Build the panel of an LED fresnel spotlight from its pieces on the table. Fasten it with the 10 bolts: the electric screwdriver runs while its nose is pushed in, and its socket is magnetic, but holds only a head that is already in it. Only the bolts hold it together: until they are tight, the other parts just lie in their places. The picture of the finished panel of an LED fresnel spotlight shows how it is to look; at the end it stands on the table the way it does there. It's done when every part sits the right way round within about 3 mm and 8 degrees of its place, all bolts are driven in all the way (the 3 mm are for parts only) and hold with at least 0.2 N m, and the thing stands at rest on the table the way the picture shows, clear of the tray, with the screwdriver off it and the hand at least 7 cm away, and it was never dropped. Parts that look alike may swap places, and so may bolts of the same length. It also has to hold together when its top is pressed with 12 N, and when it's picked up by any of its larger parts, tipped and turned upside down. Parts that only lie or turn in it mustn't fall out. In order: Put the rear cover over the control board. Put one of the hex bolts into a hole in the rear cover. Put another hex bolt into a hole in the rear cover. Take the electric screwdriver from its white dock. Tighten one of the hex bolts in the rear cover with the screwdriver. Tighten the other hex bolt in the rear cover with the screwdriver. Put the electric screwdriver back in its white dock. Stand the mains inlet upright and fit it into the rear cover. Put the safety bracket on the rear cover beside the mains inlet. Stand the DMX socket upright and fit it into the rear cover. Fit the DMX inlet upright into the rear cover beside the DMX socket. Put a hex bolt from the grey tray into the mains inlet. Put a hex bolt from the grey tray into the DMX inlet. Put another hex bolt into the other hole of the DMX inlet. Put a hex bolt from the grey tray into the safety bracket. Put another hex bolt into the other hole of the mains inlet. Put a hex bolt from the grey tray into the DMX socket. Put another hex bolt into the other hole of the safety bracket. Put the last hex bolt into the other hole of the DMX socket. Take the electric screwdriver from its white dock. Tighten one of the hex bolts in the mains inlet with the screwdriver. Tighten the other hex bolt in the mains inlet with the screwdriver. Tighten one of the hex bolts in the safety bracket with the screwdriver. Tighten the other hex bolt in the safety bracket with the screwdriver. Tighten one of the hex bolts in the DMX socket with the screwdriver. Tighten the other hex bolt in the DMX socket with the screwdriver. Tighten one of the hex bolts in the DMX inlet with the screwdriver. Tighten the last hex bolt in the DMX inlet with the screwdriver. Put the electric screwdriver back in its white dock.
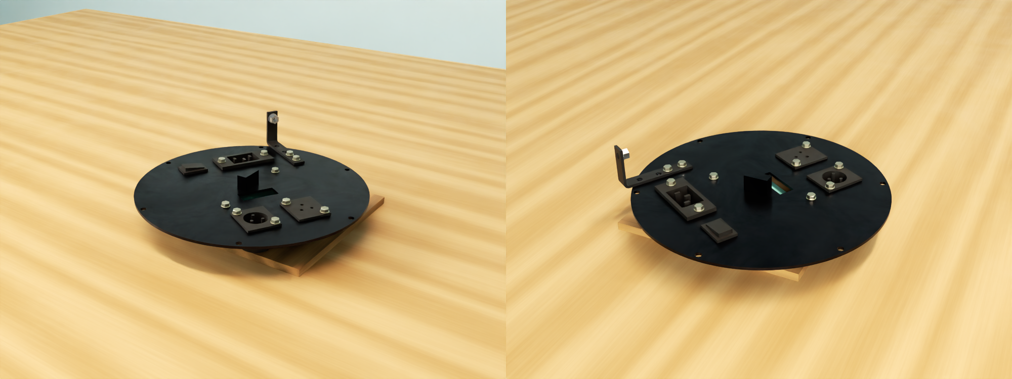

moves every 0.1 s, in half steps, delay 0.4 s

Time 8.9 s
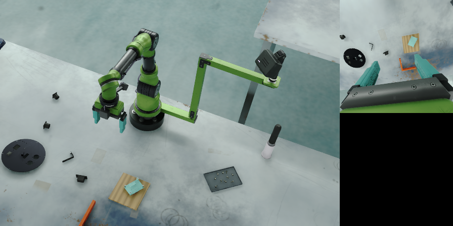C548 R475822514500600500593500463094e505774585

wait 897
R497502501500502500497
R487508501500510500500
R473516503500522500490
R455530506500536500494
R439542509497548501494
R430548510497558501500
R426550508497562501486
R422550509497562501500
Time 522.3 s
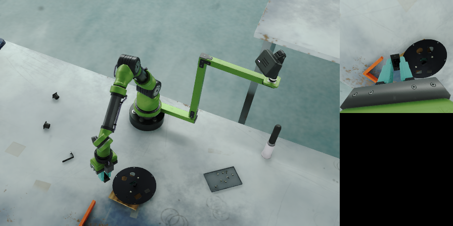C548 R471878493500600500577500564022e489785560

R550508487500438500500
R550512487500438500500
R550516487500438500500
R550518487500440500500
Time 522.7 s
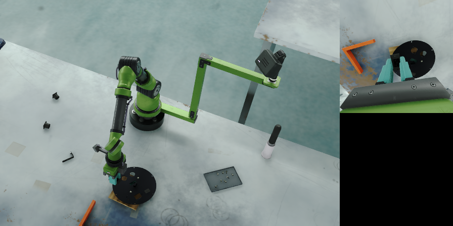C548 R483878489500600500535500594022e490786559

R552520488500440500500
R547522488498442499500
R543520489498444499500
R535522492500456500500
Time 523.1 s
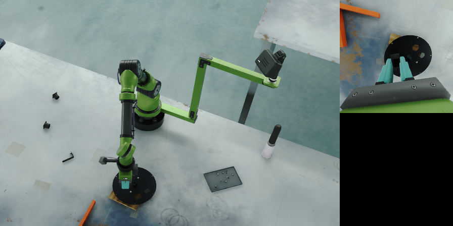C548 R494881486500600500489500599022e491787556

R523522496500474500500
R511524498501488498500
R504526500
R500520500
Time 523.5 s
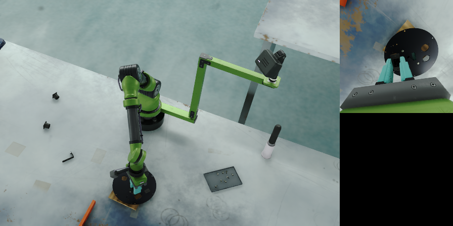C548 R504886484500600500449500586022e491790552

hold
R500502500
hold
hold
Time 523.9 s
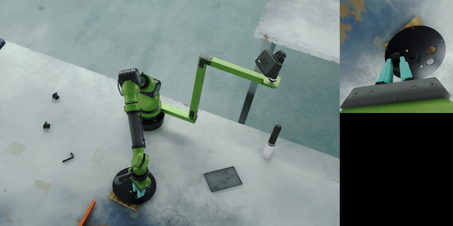C548 R506891484501600501442500581022e491793548

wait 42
R498502499499500502500
R494502500497502501500
R496502500
hold
hold
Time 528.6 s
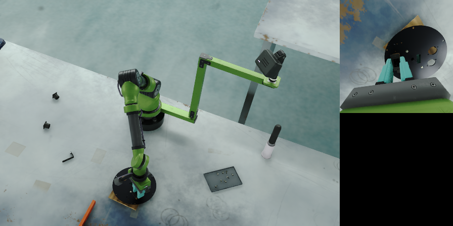C548 R506892484501600500442500582022e491793548

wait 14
R500500500499500497500
hold
hold
hold
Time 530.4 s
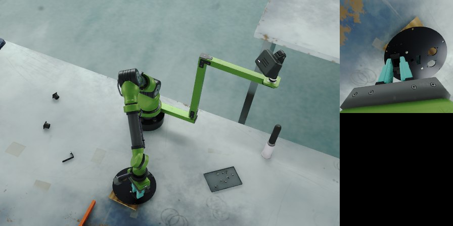C548 R505892484500600499443501582022e491793548

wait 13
R500502500
hold
R500504500
R500504500
R500504500
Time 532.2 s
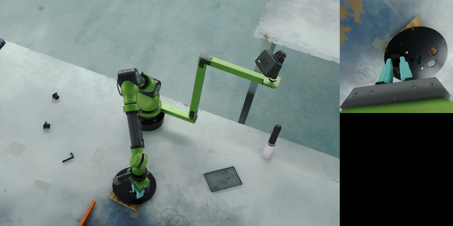C548 R505892484502600499443502582022e490793549

R500504500
hold
hold
hold
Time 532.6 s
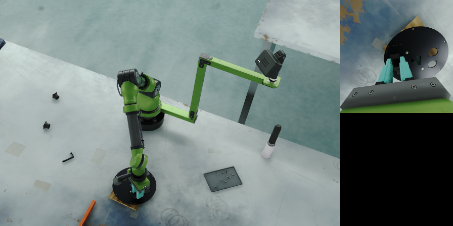C548 R505893484502600499443502582022e490793548

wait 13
R500502500
R500506500
R500508500502500501500
R500510500
R500510500
R500512500499500502500
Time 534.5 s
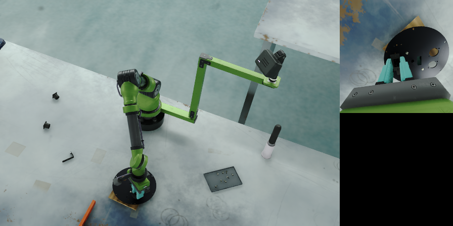C548 R505893484502600499443502582022e490793548

R500510500
R500508500
R500506500
hold
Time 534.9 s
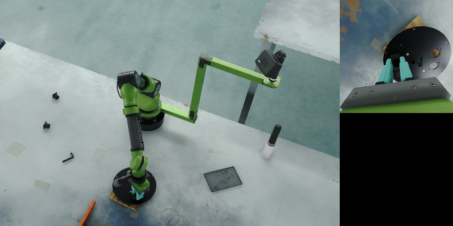C548 R505895484501600500443501582022e490794547

hold
hold
hold
hold
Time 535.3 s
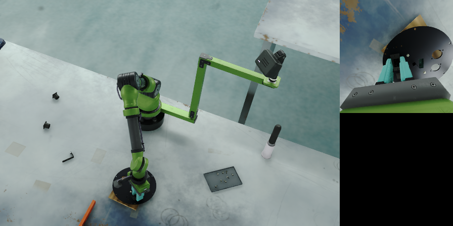C548 R505897484501600499443501582022e490795546

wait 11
R500500500500500500515
R500500500500500500506
hold
hold
R500500500502500501495
hold
R500500500500500500500
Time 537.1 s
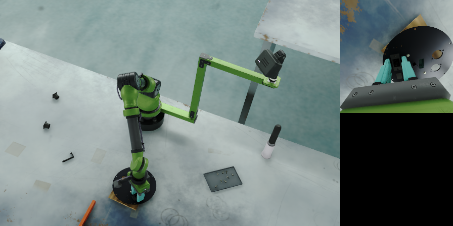C548 R505897484501600499443501582036e490795546

hold
hold
R500500500500500500496
hold
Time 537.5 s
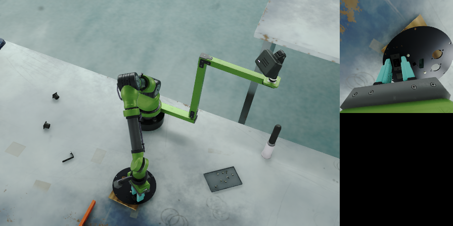C548 R505897484500600500443500582028e490795546

hold
R500500500500500500506
hold
hold
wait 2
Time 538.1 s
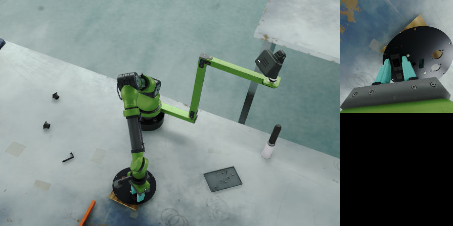C548 R505897484500600500443500582028e490795546

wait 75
R500498500
R497484501
R490470505498504499500
R471466515494516493500
R449468527489528489500
R430468537486538486500
R421468543483542483500
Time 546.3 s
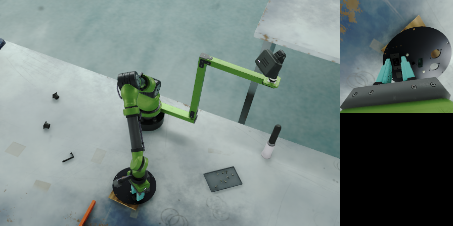C548 R505895484500600500443501582028e490795547

R418474546484542481500
R417482548486544480503
R418490552488544476500
R417494554486544475500
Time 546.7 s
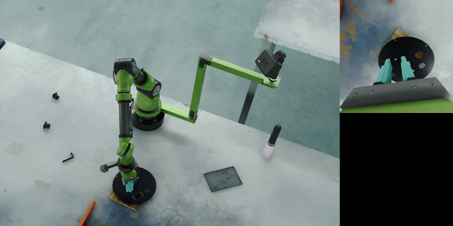C548 R493888490508599490464512592028e486788558

R417494554488542474500
R418494556491542473495e474500550
R420498557490542470500e481502538
R422500558491540469494e484504526
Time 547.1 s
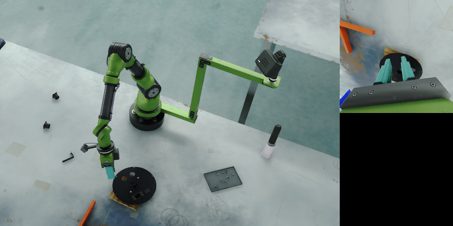C548 R475884501518595475498526597030e480783574

R423500561493538467500e478510517
R423502561494538466500e472514511
R427512562495538464500e463522503
R429522563495536464500e454532497
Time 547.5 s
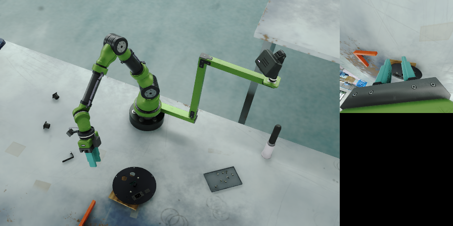C548 R459883511525589462530530591029e475782585

R433532562497532463500e445542492
R437538559499530463500e440550488
R446540550498526467500e444552485
R460538538497520473500
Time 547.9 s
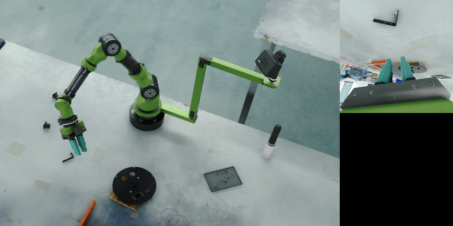C548 R441885526535577447564521574025e468785588

R481534516499512487500
R498528499
R505514493
hold
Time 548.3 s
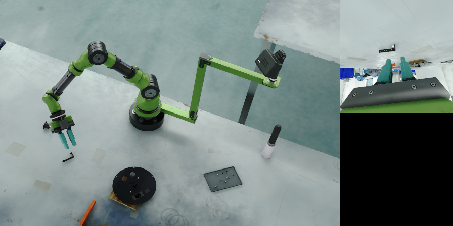C548 R429892537541567438580505559025e456795585

hold
R500500500
hold
hold
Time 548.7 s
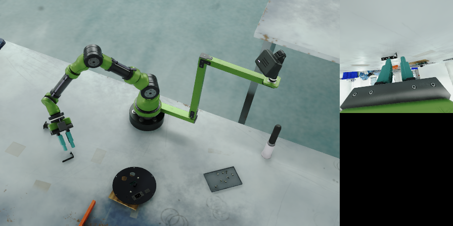C548 R427897539542564436583500555025e452800586

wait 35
R504506495501500498500
R507512488501500498495
R510516485
R510516485
R509512486500498500495
R506508490
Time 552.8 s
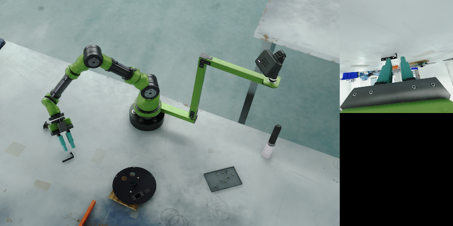C548 R428898538542564436583500555025e452801585

hold
R500502500500502500495
hold
R500500500500500500497
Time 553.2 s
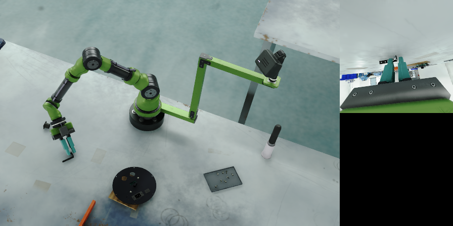C548 R430901535543564436583500556015e451802583

hold
R500500500500500500497
hold
hold
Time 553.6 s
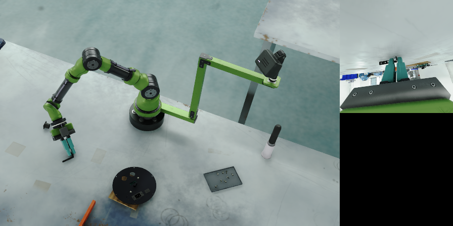C548 R430902534543564436583500555010e451802583

R500500500500500500505
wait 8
Re492502533
hold
hold
hold
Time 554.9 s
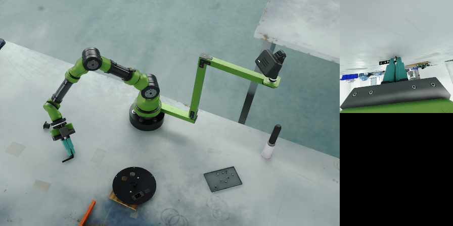C548 R430902534543564436583500555006e451802583

hold
hold
hold
hold
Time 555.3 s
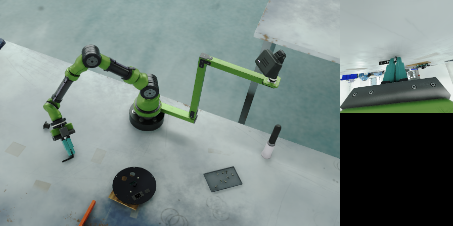C548 R430902535543564436583500555006e450803587

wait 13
R500492500
R500478500e516484487
R504464495505502498500
R514454486511504494500
R526448471520506488500
R539444455531512480500
R549446444542516475500
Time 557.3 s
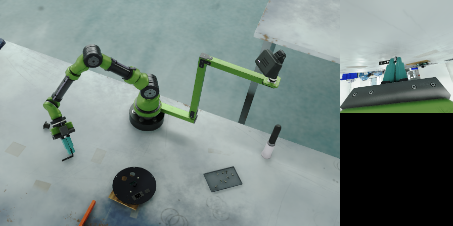C548 R430898534543564436583499555006e451801586

R556448438544518474500
R561460436546522475500
R563474436552526477500
R566486435555526480500
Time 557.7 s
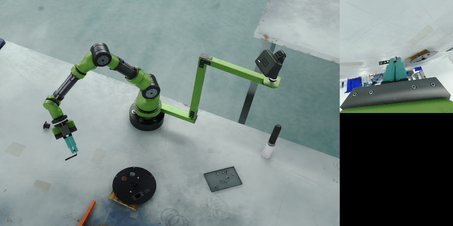C548 R435889529545569444586484549006e460793580

R566494435554526482500
R567498436555528485500
R569500437556530487500
R572502435555530491500
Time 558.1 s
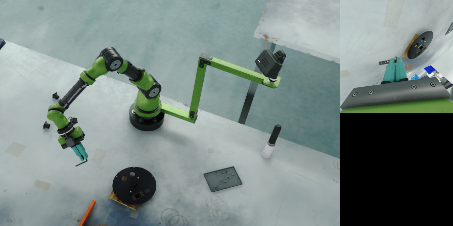C548 R450880513551578465586453520006e471789570

R574504436555530495500
R574504436556530498500
R573506438556530500500
R572514440556530504500
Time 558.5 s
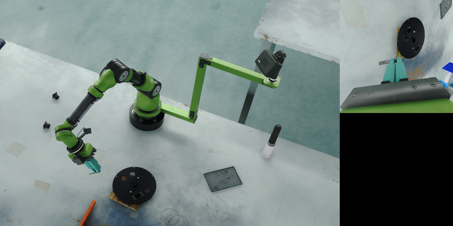C548 R465879499555583488580444481006e479792557

R574520441555528508500
R572526442551526511500
R566528446547526512500
R553530458539522509500
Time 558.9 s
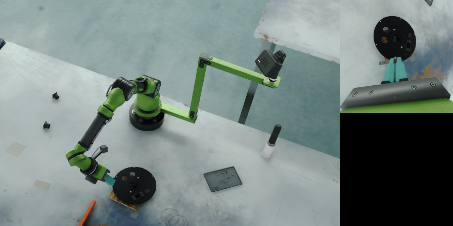C548 R479880487556583508573456447006e486801542

R536530473526514506500
R518528486512508502500
R507526494
R501520498500500500500
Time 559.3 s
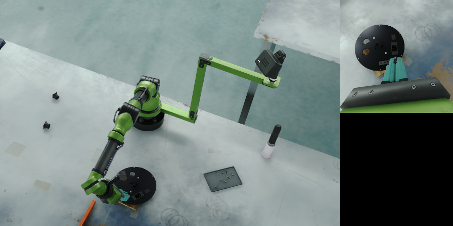C548 R494885475553580530562488422006e492820528

hold
R498500499500500500500
hold
hold
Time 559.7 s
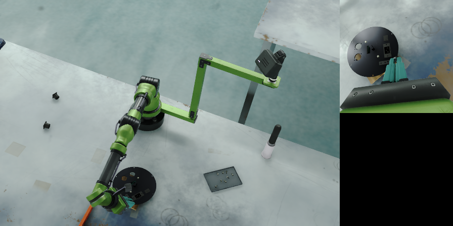C548 R499892472553577536556500417006e493832523

hold
hold
hold
hold
hold
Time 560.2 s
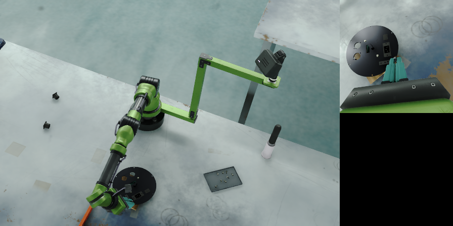C548 R499892471553577536556500417006e493833523

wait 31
R502502501
R502506501
R502508501
hold
hold
hold
hold
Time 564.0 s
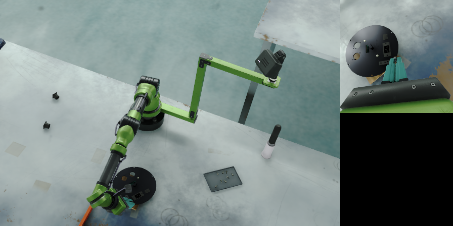C548 R499893472553577536557500418006e493833523

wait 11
R499500502
hold
hold
hold
hold
hold
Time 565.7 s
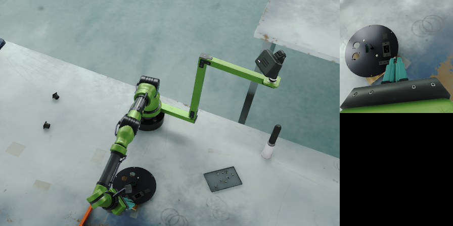C548 R499894472553577536557500418006e493833523

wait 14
R499502502
R499504502
hold
R500502500
R500504500
hold
hold
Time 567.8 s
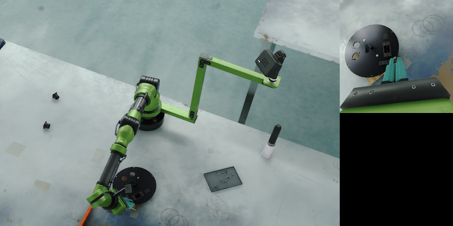C548 R499894472553577536557500418006e493833523

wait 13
R500502500500500500514
R500502500500500500509
hold
hold
hold
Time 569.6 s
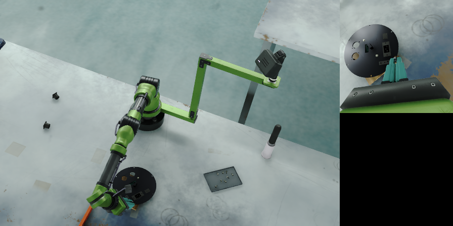C548 R499894472553577536556500417006e493833523

hold
hold
hold
hold
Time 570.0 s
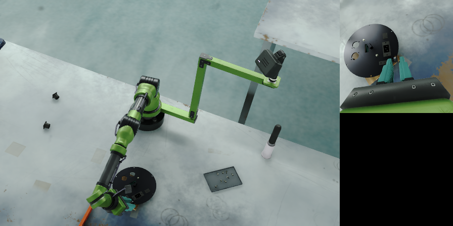C548 R499895472553577536556500417020e493833523

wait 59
R498496499
R493484495
R483476494500500500504
R468474500499502502500
R450480513499506502500
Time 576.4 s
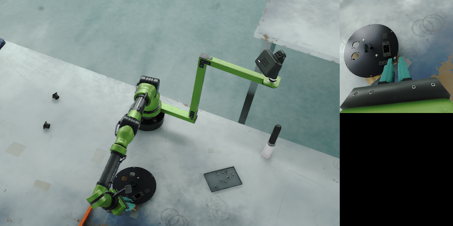C548 R499894472553577536556500417015e493833523

R431490529499512504500
R420498542500514504503
R416502547500516504500
R415502549500516504503
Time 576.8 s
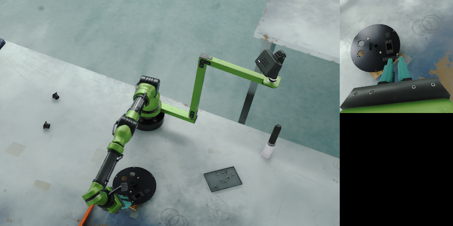C548 R494890472553577535555500417016e491834523

R415502553500516506500
R416502556498514506504
R418502558499514504500
R419502559500516504503
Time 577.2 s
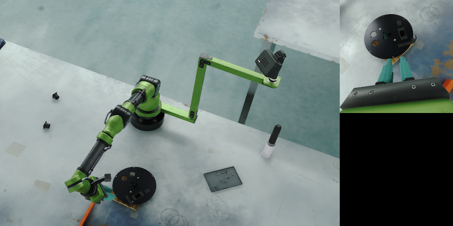C548 R477889480554579529546501411025e484825528

R419502561500516504500
R423502562499514504503
R424502565499514504500
R426502566501516503503
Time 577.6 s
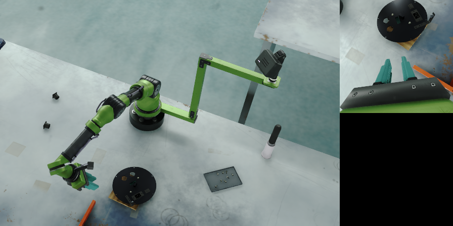C548 R461890491554581523537501407029e477818534

R427502566501516503500
R429502567499516502503
R430502570499516504500
R432502572499516502503
